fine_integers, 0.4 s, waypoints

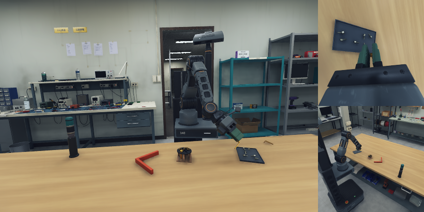R 500 215 93, 38 66 -65, 84 5 54, 11. Base. Camera 1251 -54 369, -98 -14 -15, -14 99 -4
49965,21491,9290,-16770,-21948,-12653,1064,0,0,0

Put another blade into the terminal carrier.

49436,14356,10176,-19174,-16453,-15560,786,0,0,0
